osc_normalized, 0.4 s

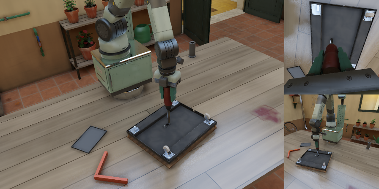R 401 26 179, -1 0 -100, 87 50 -1, 35. Camera 1191 -469 869, -73 35 -58, 48 87 -9

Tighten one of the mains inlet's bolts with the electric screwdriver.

[0.000, 0.000, 0.000, 0.000, 0.000, 0.000, 0.99]
